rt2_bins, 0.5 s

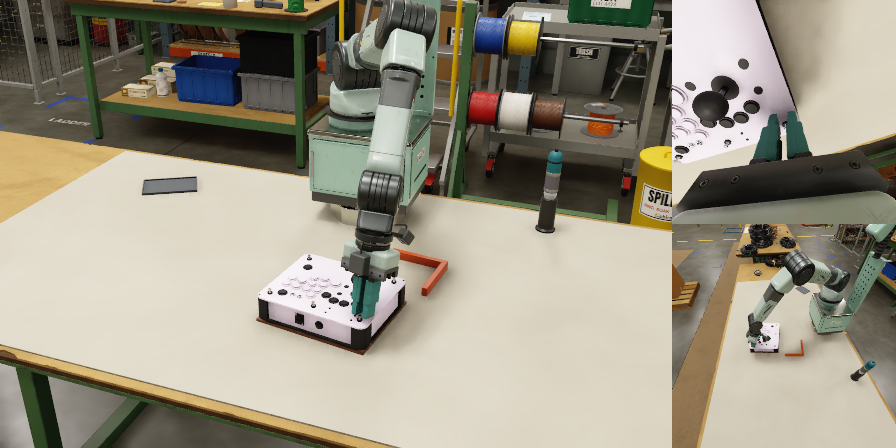R 547 164 75, 22 -4 -97, 30 95 3, 13. Camera 1645 509 829, -84 -31 -45, -34 94 0

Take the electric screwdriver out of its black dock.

0 119 133 148 126 128 140 220
